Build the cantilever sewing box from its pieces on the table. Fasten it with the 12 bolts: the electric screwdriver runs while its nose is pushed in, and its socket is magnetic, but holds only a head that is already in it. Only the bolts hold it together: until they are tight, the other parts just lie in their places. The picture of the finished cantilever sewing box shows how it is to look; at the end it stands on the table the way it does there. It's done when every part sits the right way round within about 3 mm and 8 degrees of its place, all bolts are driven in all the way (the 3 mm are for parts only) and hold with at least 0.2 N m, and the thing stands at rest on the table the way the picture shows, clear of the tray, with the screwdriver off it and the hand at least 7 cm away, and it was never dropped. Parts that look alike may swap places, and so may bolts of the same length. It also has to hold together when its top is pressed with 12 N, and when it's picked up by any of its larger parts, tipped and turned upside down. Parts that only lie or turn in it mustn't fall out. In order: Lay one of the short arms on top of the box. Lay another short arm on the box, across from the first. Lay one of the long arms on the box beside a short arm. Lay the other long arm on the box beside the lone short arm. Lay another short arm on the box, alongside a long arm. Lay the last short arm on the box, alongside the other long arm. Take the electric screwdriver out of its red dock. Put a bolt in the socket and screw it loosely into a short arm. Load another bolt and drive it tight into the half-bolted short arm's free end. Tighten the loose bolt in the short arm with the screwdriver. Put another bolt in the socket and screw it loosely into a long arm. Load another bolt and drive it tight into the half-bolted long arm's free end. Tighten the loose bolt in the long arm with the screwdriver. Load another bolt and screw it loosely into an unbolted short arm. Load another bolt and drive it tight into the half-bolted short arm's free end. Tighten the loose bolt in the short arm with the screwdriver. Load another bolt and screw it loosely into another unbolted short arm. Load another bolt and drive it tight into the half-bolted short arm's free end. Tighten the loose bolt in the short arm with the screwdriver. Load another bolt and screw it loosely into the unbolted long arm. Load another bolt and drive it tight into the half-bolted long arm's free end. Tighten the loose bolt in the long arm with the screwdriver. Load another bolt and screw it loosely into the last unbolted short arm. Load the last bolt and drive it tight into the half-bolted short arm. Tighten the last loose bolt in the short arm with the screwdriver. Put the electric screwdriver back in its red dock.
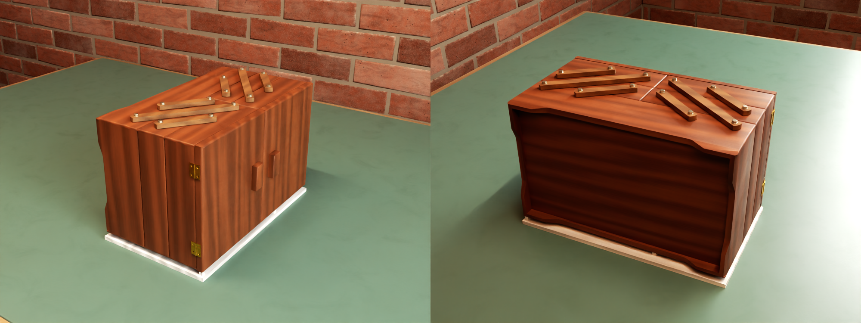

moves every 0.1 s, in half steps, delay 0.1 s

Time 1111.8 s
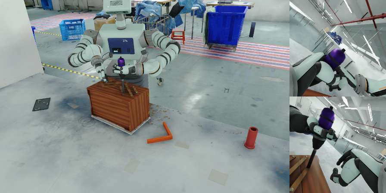C530 R445625504537589473501470405005t515527591i515552592m505536562e381622588 L454603507410496543543499590000t511463596i517474597m505463568e537604576

hold
hold
Li504519484
hold
hold
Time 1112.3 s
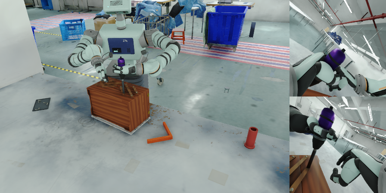C530 R445625504537589473501470405005t515527591i515552592m505536562e381622588 L454603507410496543543499590000t511463596i517473598m505463568e537604576

Li504518485
hold
hold
Li504517486
hold
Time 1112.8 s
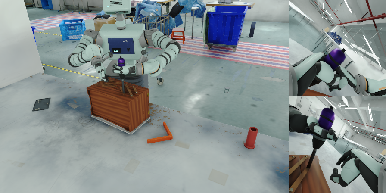C530 R445625504537589473501470405005t515527591i515552592m505536562e381622588 L454603507410496543543499590000t511463596i517474597m505463568e537604576

hold
hold
hold
hold
hold
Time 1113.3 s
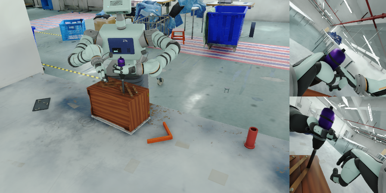C530 R445625504537589473501470405005t515527591i515552592m505536562e381622588 L454603507410496543543499590000t511463596i517474597m505463568e537604576

hold
Li503517487
hold
hold
Li504519485
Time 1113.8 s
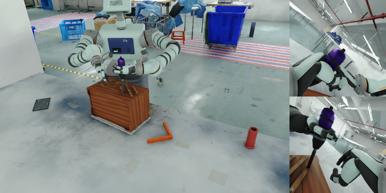C530 R445625504537589473501470405005t515527591i515552592m505536562e381622588 L454603507410496543543499590000t511463596i517473598m505463568e537604576

Li504519484
hold
R498498502
R492498504500500496500 L500500502i504518485
R484500507501500490500 L500494502
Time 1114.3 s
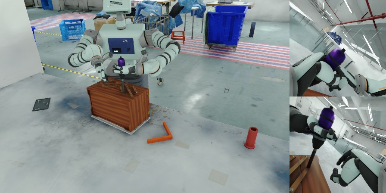C530 R445625504538588473501470405005t515527591i515552592m505536562e380622589 L455603507410496543543499590000t511463596i517474597m505463568e537604576

R473502514503500480500 L500486502
R465504518504500472500 L500478504502500504500i504517486
R459504520504500468500 L503466512504500508500
R461502522502500468500 L505462524507500510500
R471502520503500474500 L508468538511500515500
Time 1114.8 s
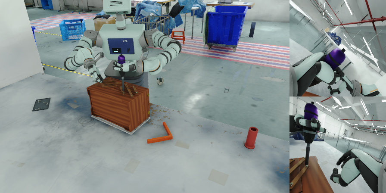C530 R437627508559577475494474404005t515527591i515552592m505536562e370632594 L455597509410490543543498590000t511463596i517474597m505463568e540602577

R479502513503500484500 L510478545515500521500
R490500507502498492500 L510496542513502519500e529518514
L508508532511502515500
L505510518507500510500
L501508510
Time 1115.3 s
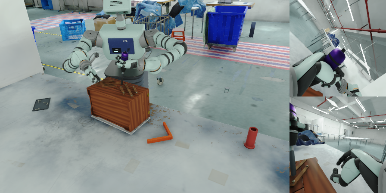C530 R434627509565572477492476403005t515527591i515552592m505536562e367634596 L458596517413471540544495590000t511463596i517474597m505463568e549607581

L498504506500502500500
Li503517487
hold
hold
Li504519484
hold
hold
Li504518485
hold
hold
Li504517486
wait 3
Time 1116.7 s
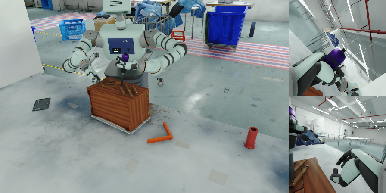C530 R434627509565572477492476403005t515527591i515552592m505536562e367634596 L458597517414471541544495589000t511463596i517474597m505463568e549608581

hold
hold
hold
hold
Li503517487
hold
hold
Li504519484
hold
hold
Li504518485
hold
hold
Li504517486
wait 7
Li503517487
hold
hold
Li504519485
Li504519484
hold
hold
Li504518485
L502498500
L506502498
L504502500i504517486
L500500504
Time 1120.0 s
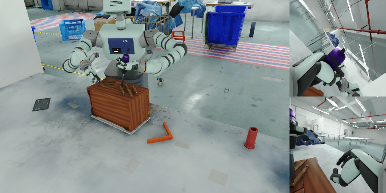C530 R434627509565572477492476403005t515527591i515552592m505536562e367634596 L459598516414471541544495589000t511463596i517474597m505463568e548608581

L498500504
L498500502
L498500502
L498500504
L498498504
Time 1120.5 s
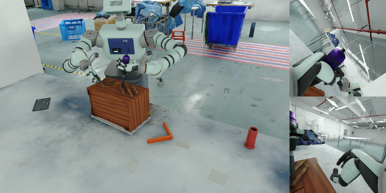C530 R434627509565572477492476403005t515527591i515552592m505536562e367634596 L459600516414471541544495589000t511463596i517474597m505463568e548609581

L498496504
L494494506
L492494508i503517487
L491494511
L491494511
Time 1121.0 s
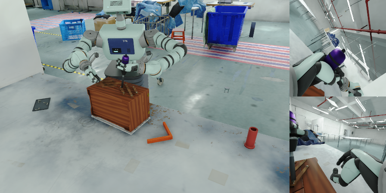C530 R434627509565572477492476403005t515527591i515552592m505536562e367634596 L458600517414471541544495590000t511463596i517473598m505463568e548609581

Li504519484
L494494506498500498500
L485494511493500490500
L475496517489500483500i504518485
L473498521487500481500
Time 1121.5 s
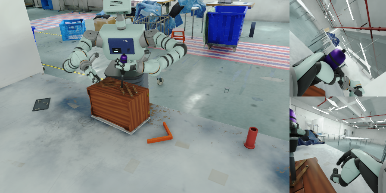C530 R434627509565572477492476403005t515527591i515552592m505536562e367634596 L455600519412480542544496590000t511463596i517474597m505463568e548607581

L473498521487500479500
L473500519487500479500i504517486
L477502515489500481500e488468495
L487500511493500488500
L496496506e494486498
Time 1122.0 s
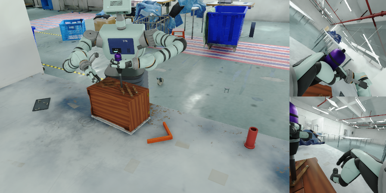C530 R434627509565572477492476403005t515527591i515552592m505536562e367634596 L449602523410499544544498590000t511463596i517474597m505463568e547599580

hold
hold
hold
R498496504 Li503517487
hold
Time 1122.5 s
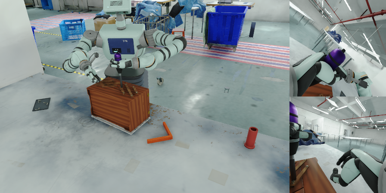C530 R434627509565572477492476403005t515527591i515552592m505536562e367634596 L449602523410499544544498590000t511463596i517474597m505463568e547598580

hold
Li504519484
hold
hold
Li504518485
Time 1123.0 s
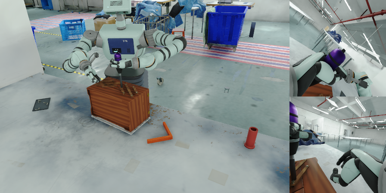C530 R434627509565572477492476403005t515527591i515552592m505536562e367634596 L449602523410499544544498590000t511463596i517474597m505463568e547598580

hold
hold
Li504517486
hold
hold
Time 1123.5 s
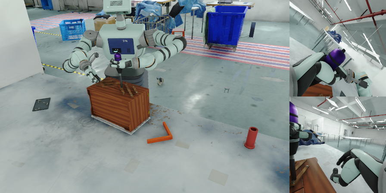C530 R434627509565572477492476403005t515527591i515552592m505536562e367634596 L449602523410499544544498590000t511463596i517474597m505463568e547598580

hold
hold
L498492504
L498490504
L504484502502500502500
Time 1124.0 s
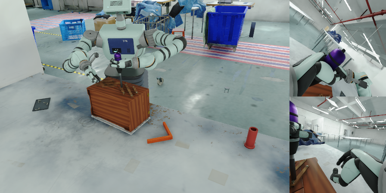C530 R434627509565572477492476403005t515527591i515552592m505536562e367634596 L449601523410499544544498590000t511463596i517474597m505463568e547598580

L512476497504500508500i503517487
L520472491509498514500
L527474485513498519500
L529482484513500521500i504519484
L525494487511500519500
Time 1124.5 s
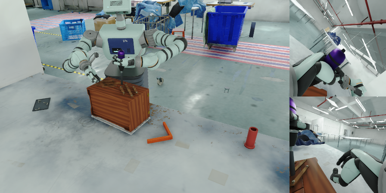C530 R434627509565572477492476403005t515527591i515552592m505536562e367634596 L455596519411482542544496590000t511463596i517473598m505463568e548601581

L518504491509500514500
L508506498504500508500i504518485
L504504502
hold
L498496504500500500500i504517486
